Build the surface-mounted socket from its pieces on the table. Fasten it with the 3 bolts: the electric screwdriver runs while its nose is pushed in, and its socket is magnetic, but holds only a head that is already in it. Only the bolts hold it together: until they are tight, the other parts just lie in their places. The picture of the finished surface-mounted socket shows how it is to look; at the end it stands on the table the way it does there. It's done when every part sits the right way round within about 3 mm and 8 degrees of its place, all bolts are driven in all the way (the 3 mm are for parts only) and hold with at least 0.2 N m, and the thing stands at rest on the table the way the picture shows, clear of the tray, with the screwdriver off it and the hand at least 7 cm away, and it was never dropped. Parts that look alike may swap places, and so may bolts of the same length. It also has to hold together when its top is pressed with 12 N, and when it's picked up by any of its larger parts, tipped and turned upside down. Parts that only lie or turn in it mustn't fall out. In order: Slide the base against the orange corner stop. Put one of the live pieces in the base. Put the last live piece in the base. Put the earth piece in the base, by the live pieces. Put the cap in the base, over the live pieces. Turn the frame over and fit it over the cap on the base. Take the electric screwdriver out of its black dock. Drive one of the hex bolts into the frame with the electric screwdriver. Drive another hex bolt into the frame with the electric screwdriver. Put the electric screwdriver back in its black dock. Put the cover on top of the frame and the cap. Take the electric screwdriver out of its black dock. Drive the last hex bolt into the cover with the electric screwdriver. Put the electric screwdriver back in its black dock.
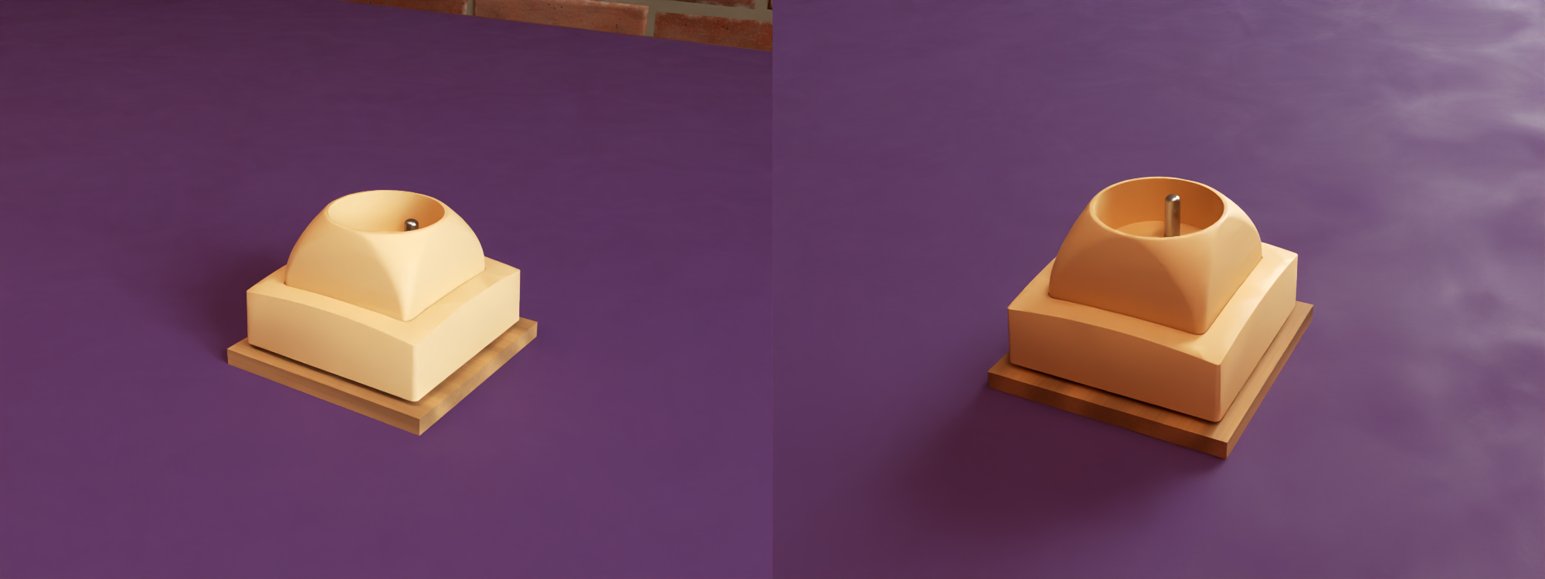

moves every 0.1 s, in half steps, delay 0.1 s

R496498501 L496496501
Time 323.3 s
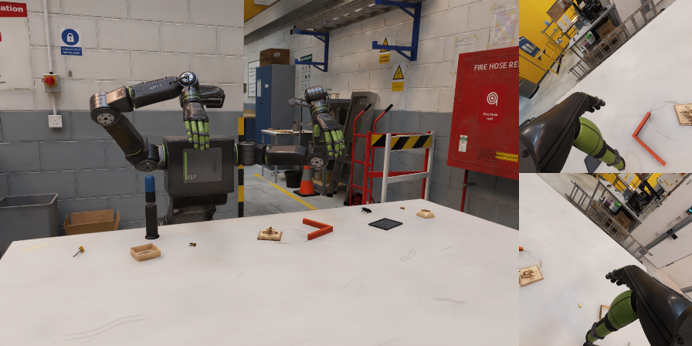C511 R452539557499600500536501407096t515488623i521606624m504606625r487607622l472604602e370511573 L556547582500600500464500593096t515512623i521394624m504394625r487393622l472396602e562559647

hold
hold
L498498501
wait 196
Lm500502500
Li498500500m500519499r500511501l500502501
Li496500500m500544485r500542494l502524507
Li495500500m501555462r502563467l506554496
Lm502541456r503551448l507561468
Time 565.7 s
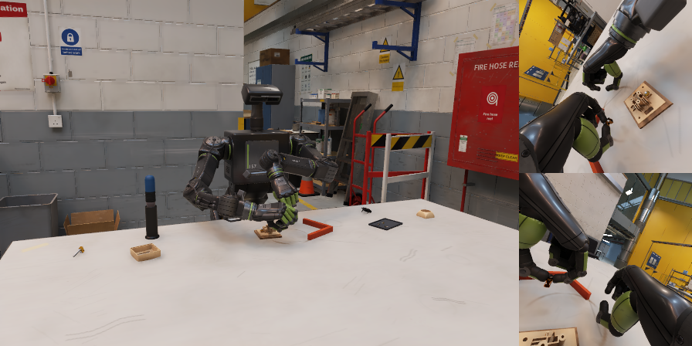C511 R523606549565574515575438478004t518532607i518562608m506543574r490540566l478539560e436592609 L521604575526597497477509597000t518462606i519444608m507456566r490459560l478459554e566574643

L503498503500500500500 B507470499
B505478500
L501496504 B504487500
B502495500
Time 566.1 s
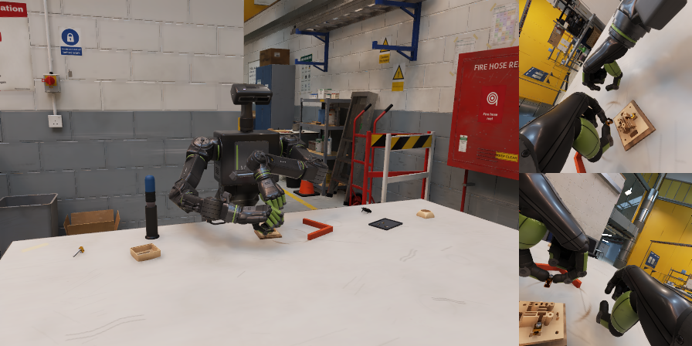C511 R514606543565574515575438478004t518532607i518562608m506543574r490540566l478539560e428592603 L512604569526597497477509597000t518462606i519444607m507456566r490459560l478459554e558574637

hold
R501496504
hold
hold
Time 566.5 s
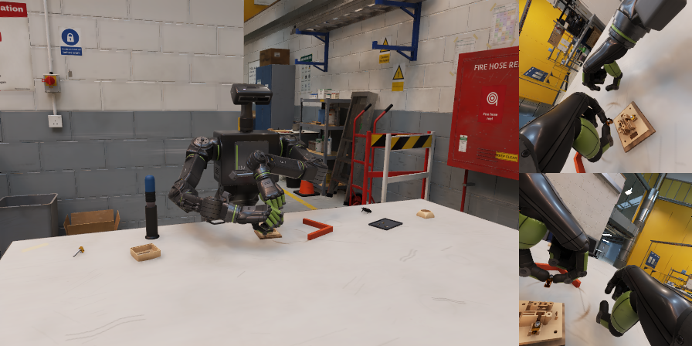C511 R515606543565574515576438478004t518532607i518562608m506543574r490540566l478539560e428592603 L512603570526597497477509597000t518462606i519444607m507456566r490459560l478459554e557574637

hold
hold
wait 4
Li500502499
hold
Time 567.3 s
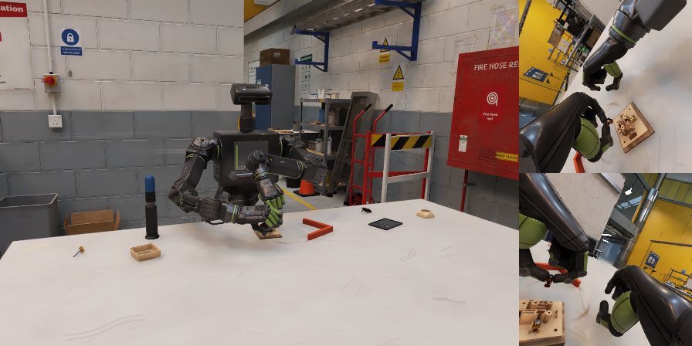C511 R514606543565574515576438478004t518532607i518562608m506543574r490540566l478539560e427592603 L512604569526597497477509597000t518462606i519444607m507456566r490459560l478459554e557574637

hold
hold
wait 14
Lt501497498
hold
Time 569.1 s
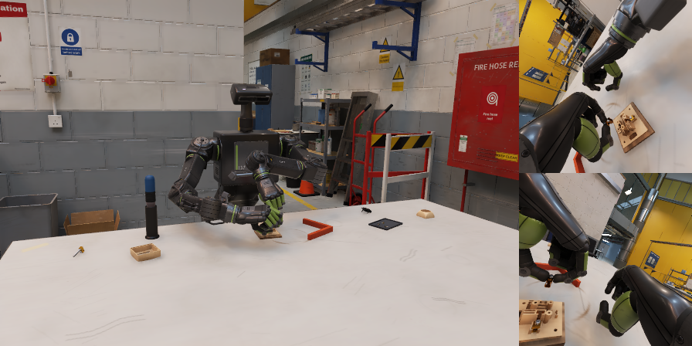C511 R514606543565574515576438478004t518532607i518562608m506543574r490540566l478539560e427592603 L512604569526597497477509597000t518462606i519443608m507456566r490459560l478459554e557574637

hold
hold
hold
Lt500498499
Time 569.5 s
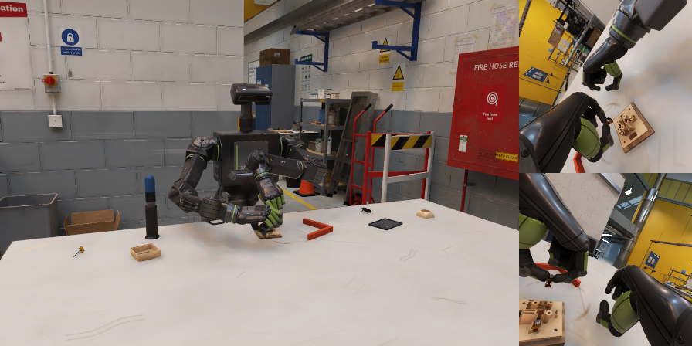C511 R514606543565574515576438478004t518532607i518562608m506543574r490540566l478539560e427592603 L512604569526597497477509597000t518462606i519443608m507456566r490459560l478459554e557574637

hold
hold
hold
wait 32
R507512502500502500500 L509514501500498500500
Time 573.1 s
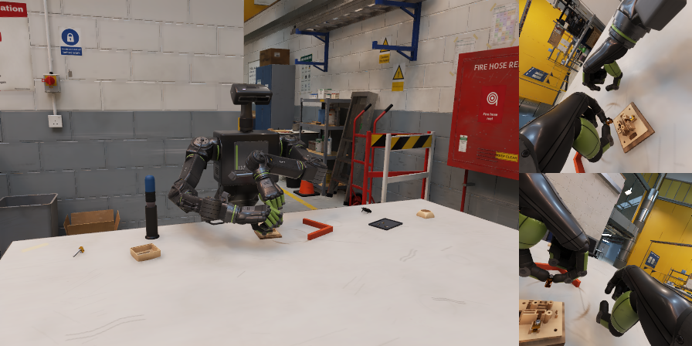C511 R514606543565574515576438478004t518532607i518562608m506543574r490540566l478539560e427592603 L512604569526597497477509597000t518462606i519443608m507456566r490459560l478459554e557574637

R514530503 L518532502501496502500
R512528504500502500500 L518528502
R505510502 L509510501
hold
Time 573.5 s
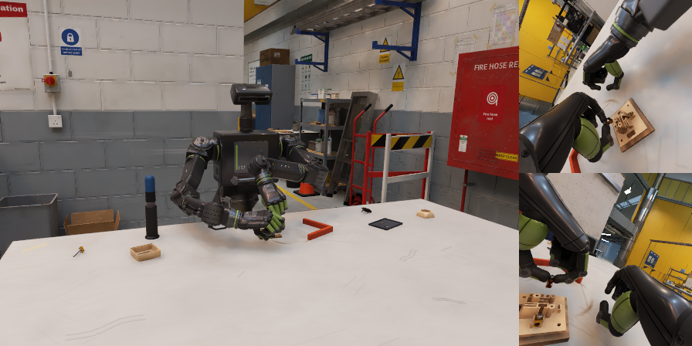C511 R516611543565574514575438477004t518532607i518562608m506543574r490540566l478539560e429594604 L515609569525597498475508596000t518462606i519443608m507456566r490459560l478459554e559577638

hold
hold
Li500503499
hold
hold
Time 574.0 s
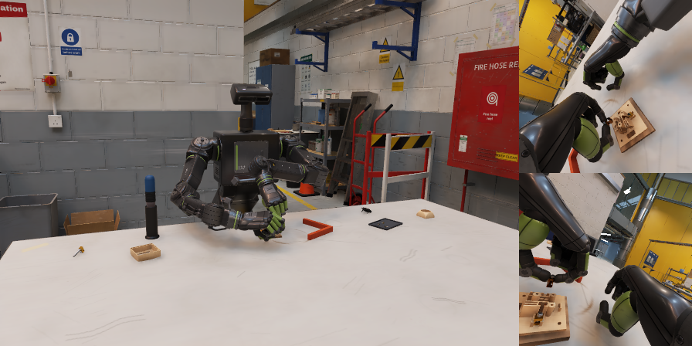C511 R516611543565574514575438477004t518532607i518562608m506543574r490540566l478539560e429594604 L515609569525597498475508596000t518463606i518443608m507456566r490459560l478459554e559577638

hold
hold
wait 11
Li501503498
hold
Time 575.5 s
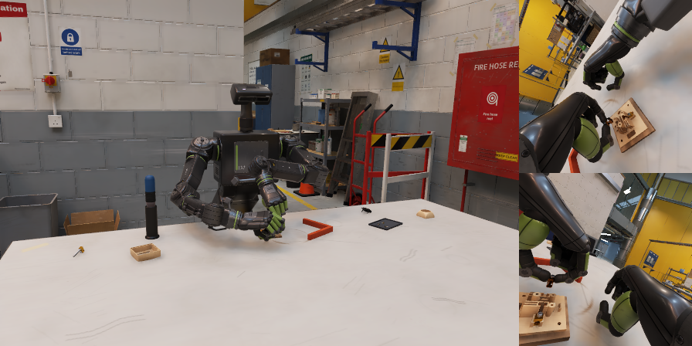C511 R516611543565574514575438477004t518532607i518562608m506543574r490540566l478539560e429594604 L515609569525597498475508596000t518463606i518443608m507456566r490459560l478459554e559577638

hold
hold
hold
hold
hold
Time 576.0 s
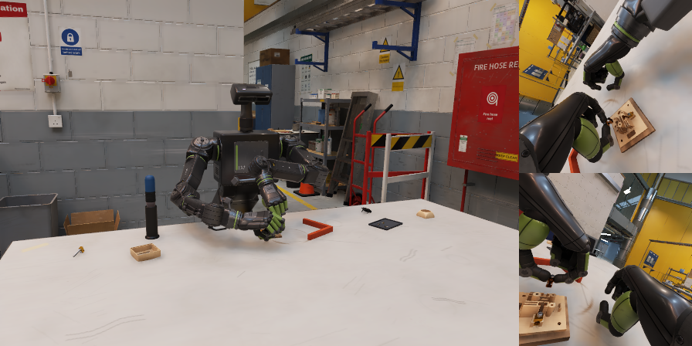C511 R516611543565574514575438477004t518532607i518562608m506543574r490540566l478539560e429594604 L515609569525597498475508596000t518463606i519444607m507456566r490459560l478459554e559577638

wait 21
L501504504497500503500
L501508504496500506500
L501510504
L501508502498500501500
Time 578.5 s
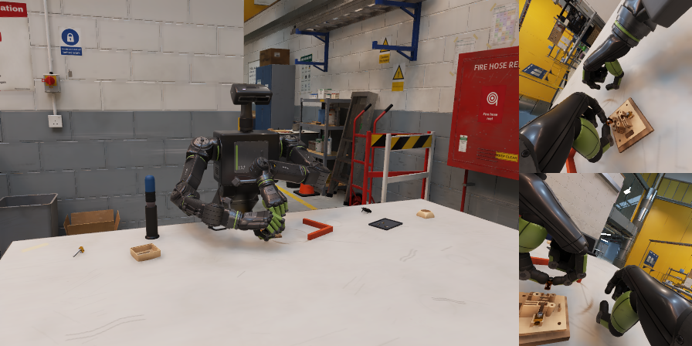C511 R516611543565574514575438477004t518532607i518562608m506543574r490540566l478539560e429594604 L515610569523597496475509596000t518463606i519444607m507456566r490459560l478459554e560579638

L501506502
L501504502
L501502504
L501502504
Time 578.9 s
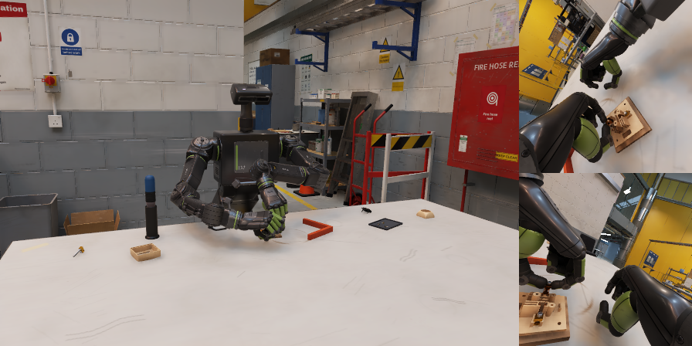C511 R516611543565574514575438477004t518532607i518562608m506543574r490540566l478539560e429594604 L515612569523597496475510596000t518463606i519444607m507456566r490459560l478459554e560580639

L501502502
hold
hold
L498498501
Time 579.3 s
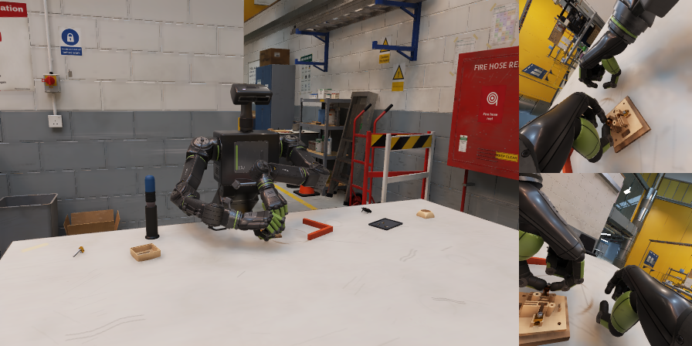C511 R516611543565574514575438477004t518532607i518562608m506543574r490540566l478539560e429594604 L515612569523597496475510596000t518463606i519444607m507456566r490459560l478459554e560580639

L500500500499500503500
L501500502498500505500
L501500504498500507500
L502500506498500507500
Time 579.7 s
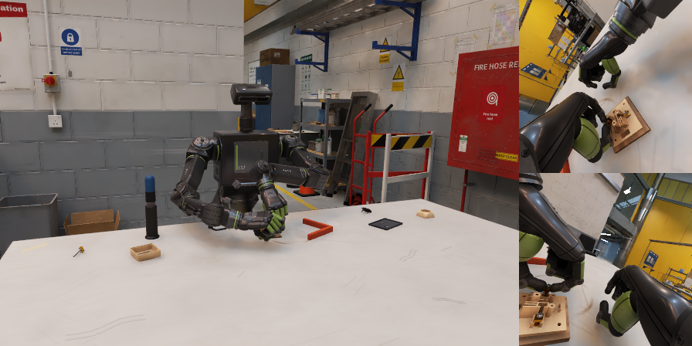C511 R516611543565574514575438477004t518532607i518562608m506543574r490540566l478539560e429594604 L514613569520598495474510596000t518463606i519444607m507456566r490459560l478459554e561581639

L501500504497500510500
L501500502497500510500
L503502501497500514500
L503502503495500515500
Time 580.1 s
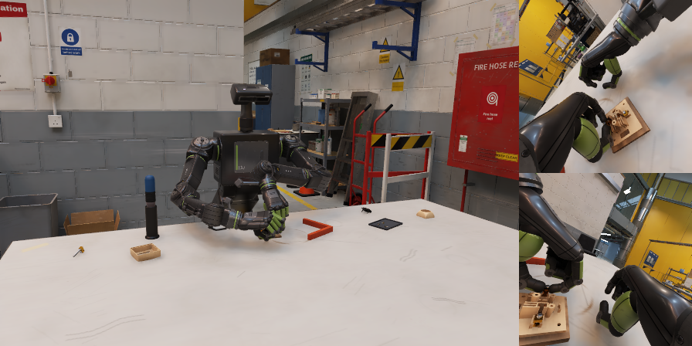C511 R516611543565574514575438477004t518532607i518562608m506543574r490540566l478539560e429594604 L514614569512599493474510596000t518463606i519444607m507456566r490459560l478459554e563583641

L503500503497500510500
hold
hold
hold
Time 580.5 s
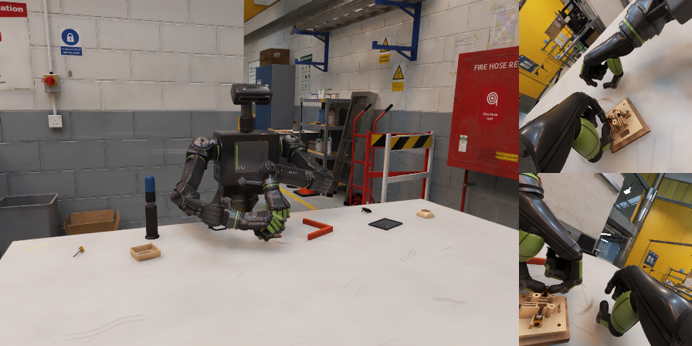C511 R516611543565574514575438477004t518532607i518562608m506543574r490540566l478539560e429594604 L514614569508599492473510596000t518463606i519444607m507456566r490459560l478459554e565585642

hold
L501498502
L501500502
L501502502
hold
L501500504499500503500
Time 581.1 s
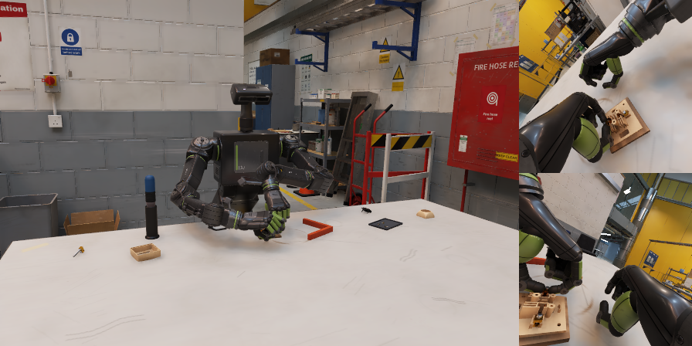C511 R516611543565574514575438477004t518532607i518562608m506543574r490540566l478539560e429594604 L514614569508599492473510596000t518463606i519444607m507456566r490459560l478459554e565585642

L503502503
L503504501499500503500
hold
L499500503i500502499
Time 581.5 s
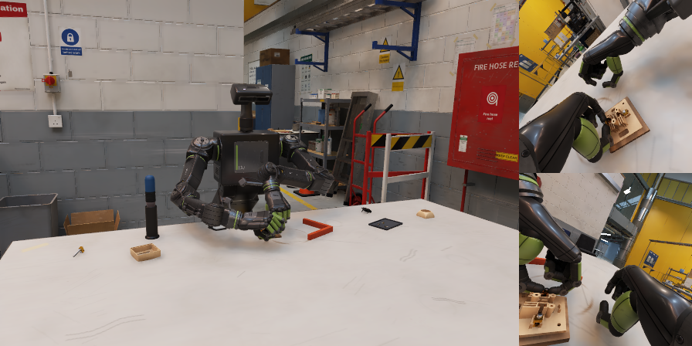C511 R516611543565574514575438477004t518532607i518562608m506543574r490540566l478539560e429594604 L514615569506599491473510596000t518463606i519444607m507456566r490459560l478459554e565586643

hold
hold
hold
hold
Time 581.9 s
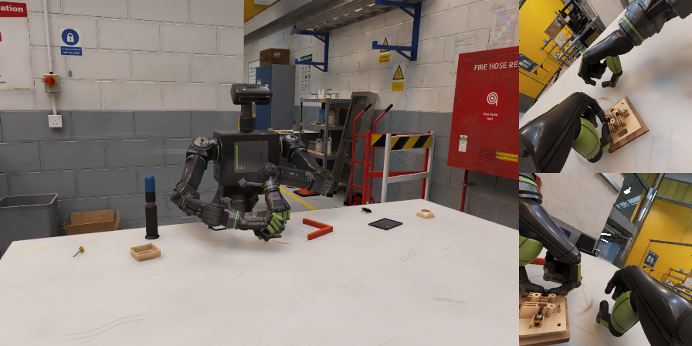C511 R516611543565574514575438477004t518532607i518562608m506543574r490540566l478539560e429594604 L514615569506599491473510596000t518463606i519443607m507456566r490459560l478459554e565586643

Lt500499500i500501500
Lt500501500i500499500
Lt500503500i500498500
Lt500504501i500496500
hold
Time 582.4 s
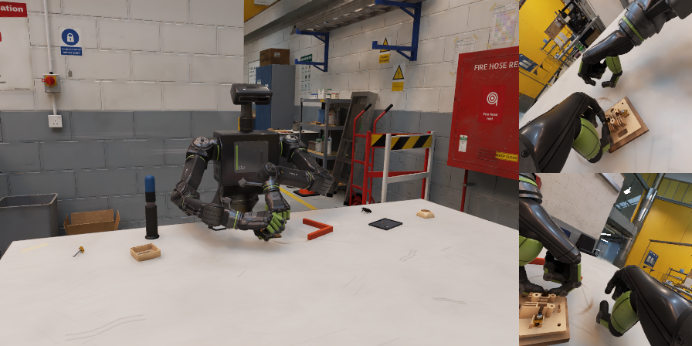C511 R516611543565574514575438477004t518532607i518562608m506543574r490540566l478539560e429594604 L514615569506599491473510596000t518464606i519442608m507456566r490459560l478459554e565586643

Lt500501500
hold
Lm500500502r500500501l500500501
Lt500501500m500500504r500501503l500500502
Lm500500506r500502503l500500503
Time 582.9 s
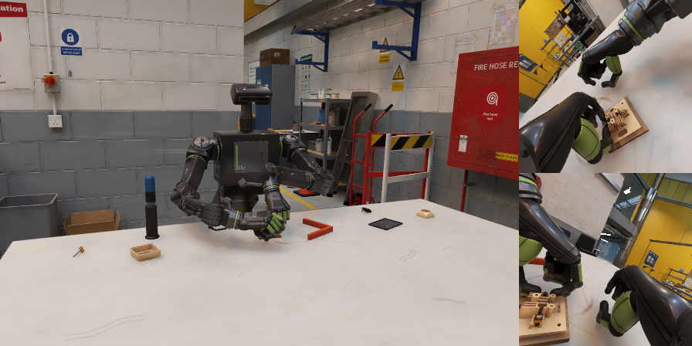C511 R516611543565574514575438477004t518532607i518562608m506543574r490540566l478539560e429594604 L514616569506599491473510596004t518466606i519439608m507456568r490459561l478460555e565586643

Lr500502503l500500502
Lt500501500m500500504r500500502l500500502
Lr500500502
hold
Lr500500502
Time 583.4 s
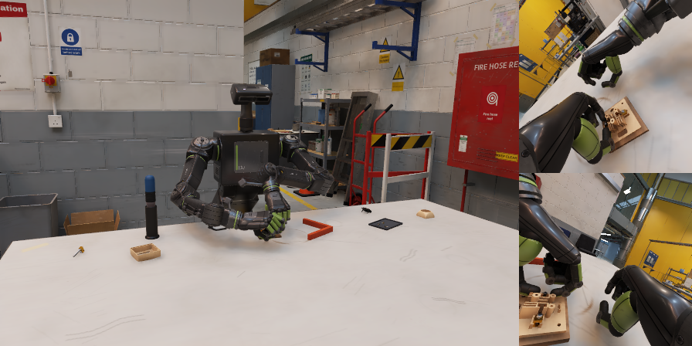C511 R516611543565574514575438477004t518532607i518562608m506543574r490540566l478539560e429594604 L514616569506599491473510596005t518467606i519439608m507456574r490460566l478460559e565586643

Ll501501502
Lr500499501
Ll500501501
Ll500501500
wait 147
R501496504
R504482505 L501490502
R507466506501500502500t500499500i500501500 L503482503
